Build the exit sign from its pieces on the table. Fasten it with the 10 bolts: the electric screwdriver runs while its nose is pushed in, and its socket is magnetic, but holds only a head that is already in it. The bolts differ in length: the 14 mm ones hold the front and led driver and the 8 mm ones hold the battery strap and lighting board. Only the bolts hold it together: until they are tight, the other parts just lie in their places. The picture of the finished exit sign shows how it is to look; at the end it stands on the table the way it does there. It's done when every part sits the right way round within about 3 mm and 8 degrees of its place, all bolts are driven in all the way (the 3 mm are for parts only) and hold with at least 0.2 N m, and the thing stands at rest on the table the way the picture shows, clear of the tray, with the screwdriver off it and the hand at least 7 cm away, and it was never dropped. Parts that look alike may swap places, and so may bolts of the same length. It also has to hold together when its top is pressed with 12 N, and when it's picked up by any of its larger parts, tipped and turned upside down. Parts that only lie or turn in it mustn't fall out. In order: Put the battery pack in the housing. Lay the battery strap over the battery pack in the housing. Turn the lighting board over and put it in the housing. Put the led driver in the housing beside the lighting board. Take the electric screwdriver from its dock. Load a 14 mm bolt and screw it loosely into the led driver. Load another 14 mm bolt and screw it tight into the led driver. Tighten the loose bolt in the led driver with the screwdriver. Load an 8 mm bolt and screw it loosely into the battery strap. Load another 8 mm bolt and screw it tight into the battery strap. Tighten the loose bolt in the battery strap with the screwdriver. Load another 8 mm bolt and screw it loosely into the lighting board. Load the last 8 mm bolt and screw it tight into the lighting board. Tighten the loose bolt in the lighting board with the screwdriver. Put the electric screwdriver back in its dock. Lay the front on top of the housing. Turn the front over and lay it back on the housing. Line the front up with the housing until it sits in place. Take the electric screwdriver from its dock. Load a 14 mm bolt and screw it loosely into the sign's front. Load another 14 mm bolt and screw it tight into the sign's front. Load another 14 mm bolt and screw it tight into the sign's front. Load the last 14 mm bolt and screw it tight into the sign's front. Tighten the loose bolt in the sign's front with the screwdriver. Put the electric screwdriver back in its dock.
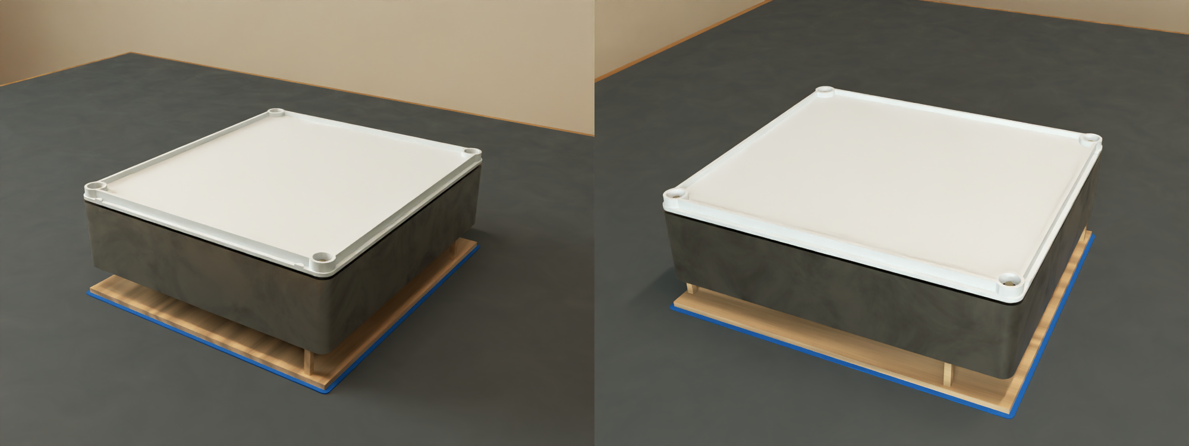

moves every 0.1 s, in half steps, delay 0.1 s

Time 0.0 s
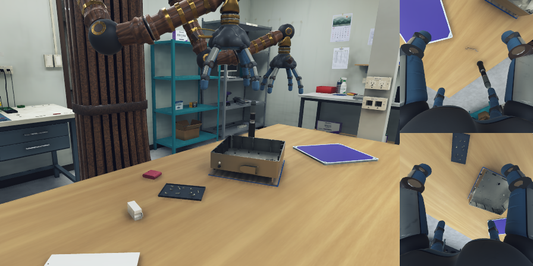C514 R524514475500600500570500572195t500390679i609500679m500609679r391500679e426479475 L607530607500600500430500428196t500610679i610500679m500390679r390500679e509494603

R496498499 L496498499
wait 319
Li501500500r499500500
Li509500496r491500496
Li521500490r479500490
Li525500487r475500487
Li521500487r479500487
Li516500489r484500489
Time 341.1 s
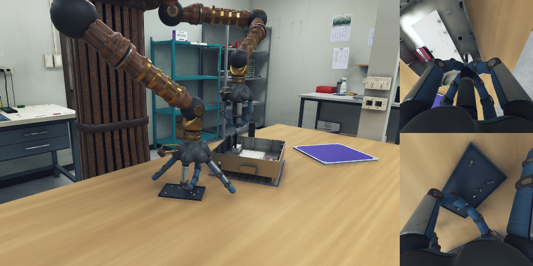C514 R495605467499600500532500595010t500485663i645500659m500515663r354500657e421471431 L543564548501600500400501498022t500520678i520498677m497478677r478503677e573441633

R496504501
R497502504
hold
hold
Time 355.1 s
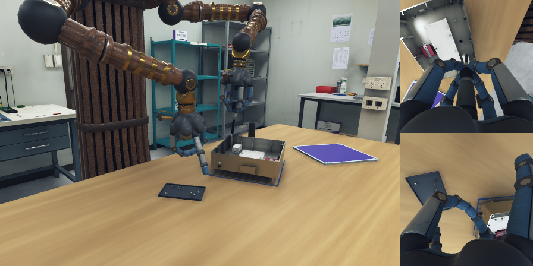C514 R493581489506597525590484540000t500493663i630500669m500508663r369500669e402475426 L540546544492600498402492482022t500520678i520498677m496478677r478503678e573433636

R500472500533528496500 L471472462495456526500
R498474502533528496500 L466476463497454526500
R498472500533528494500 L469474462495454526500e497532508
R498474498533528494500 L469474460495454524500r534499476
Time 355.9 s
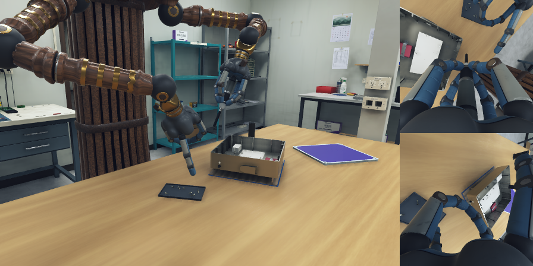C514 R494569489530574560595472486000t500493663i630500669m500508663r369500669e373491431 L526535525464590475446458427022t500520678i520498677m496478677r478503677e571446642

R496476503533528494500 L461478459495462522500
R494482501525522495500 L466484465496472516500
R496488501514512498500 L479490479i466501475e502508488
R500492502508506499500 L487494490498496502500
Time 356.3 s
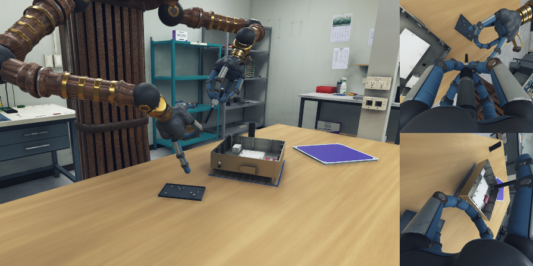C514 R494564490545558568589475462000t500493663i630500669m500508663r369500669e360501439 L519531516459583462475450417022t500520678i520498677m496478677r478503677e570452643

R500496500506506499500 L487498492e509472479
R498494502506506499500e493510505 L481498493500500502500e518416456
R498492502506504499500 L485494492e516372438
R496494499506504499500e495506509 L493490489498498500500e508372437
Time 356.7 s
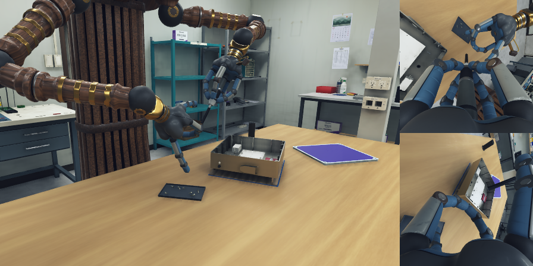C514 R495563490549554568587477456000t500493663i630500669m500508663r369500669e357504441 L515531513459582461478449417022t500520678i520498677m496478677r478503677e572444638

R496496501506506499500 L495492491498496500500e501414450
R497492504506506499500 L493494493500496500500e499454464
R499490504508508499500 L489492491e497460461
R499488504516514498500 L478496481e491434428
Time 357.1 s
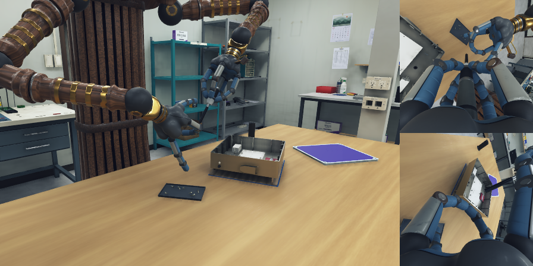C514 R494561490552550569585479452000t500493663i630500669m500508663r369500669e355504443 L514529511459582459480448417022t500520678i520498677m496478677r478503677e573423627

R498482502523520497500 L467492472e485414401
R494482501519518496500 L468490470e482426409
R496490501512512498500 L473494474e483456431
L484496486e489480458
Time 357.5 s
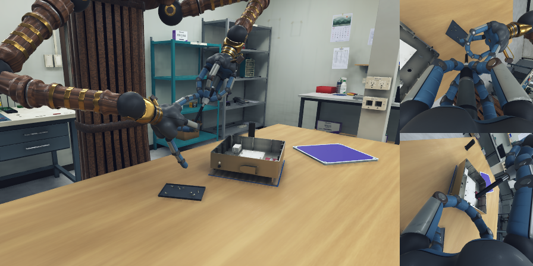C514 R495558490561540568578485439000t500493663i630500669m500508663r369500669e349510449 L509529505459582459480448417022t500520678i520498677m496478677r478503677e570406609

R501496504502502500500 L491496495m502533478
hold
R505498509498500502500
R503498506 L494498499
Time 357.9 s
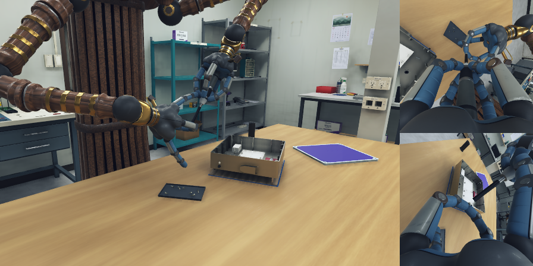C514 R494557490563536568576486437000t500493663i629498670m500508663r369500669e347512452 L507528503459582459480449417022t500520678i520498677m497478677r479502677e569403604

Lt500477485r533500477
Rt500501499
hold
hold
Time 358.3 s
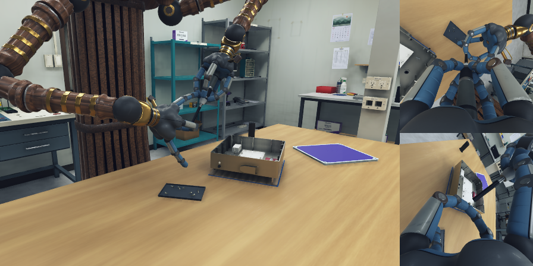C514 R494557490564536569576486437000t500493663i629498670m500508663r369500669e347513453 L507528503459582459480449417022t500520678i520498677m497478677r479502677e569403604

hold
Lm501533477
hold
Lr533501477
hold
L496502499
L494506499498502498500
L494508499499504496500
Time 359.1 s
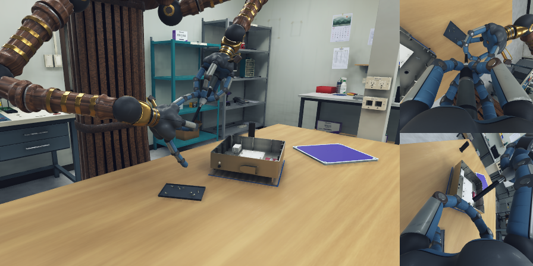C514 R494557490564535569576486437000t500493662i628498670m500507663r369500669e347513453 L507528503459582459480448417022t500520678i520498677m497478677r478502677e569403604

L494508499i466501475
L492508497
L490508497e497502477
L492506497
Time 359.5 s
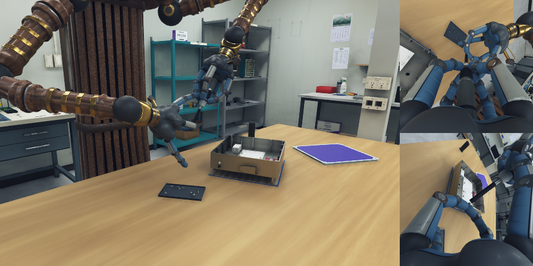C514 R494557490564536569576486437000t500493662i627498671m500507663r369500669e347513453 L506531502460582460477448418022t500520678i520498677m497478677r478502677e569403602

L494504497
L494502497
L496502499500502498500
L496498501498504498500
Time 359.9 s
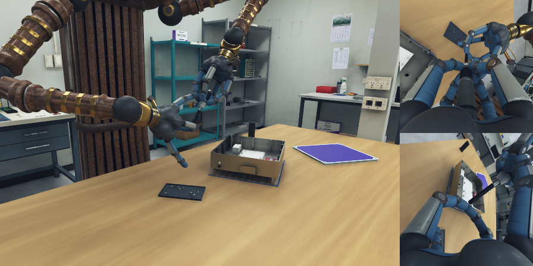C514 R494557490564536568576486437000t500493663i627499671m500508663r369500669e347513453 L506531502460582460477448418022t500520678i520498677m497478677r478502677e568403600

L498496502495508495500
L496496501491516491500
L496498501489522489500i466501475
R499498504 L496500501491518491500
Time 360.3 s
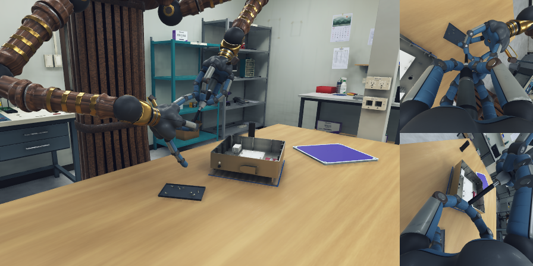C514 R494557490563536568576486437000t500493663i630500670m500508663r369500669e347512452 L506531502460582459469446422022t500520678i520498677m496478677r478502677e569404601

L494504499495510495500
L494506499496504497500e499508490
L494508499
L494508499
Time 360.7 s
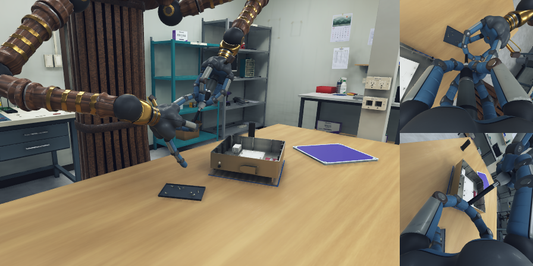C514 R494558490563538568576486437000t500493663i630500669m500507663r369500669e347512451 L506532501460582459459444427022t500520678i520497677m496478677r478503677e569405600

Rm501497498 L496506499
L496504501
L496500501
L499492506r534499477
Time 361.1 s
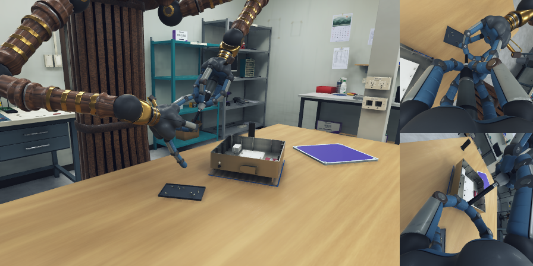C514 R494558490563538568576486437000t500493663i630500669m499507663r369500669e347512451 L506533501460582459459444428022t500520678i520497677m496478677r478503677e569405600

L501484508
L503482508500502500500
L505480509
L505482509
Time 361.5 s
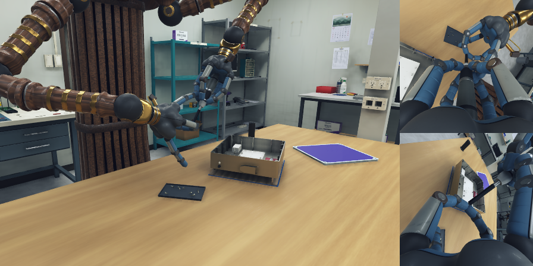C514 R494557490563538568576486437000t500493663i631500669m500507663r369500669e347512451 L506530502460582460459445428022t500520678i520497677m496478677r478503677e569405603

L503486508
hold
hold
hold
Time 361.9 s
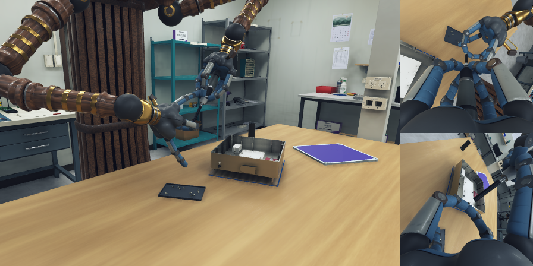C514 R495557490563538568576486437000t500493663i631500669m500507663r369500669e347512451 L507528503460582460459444428022t500520678i520497677m496478677r478503677e569405607

Lm503533478
hold
Li466502475m503533477
hold
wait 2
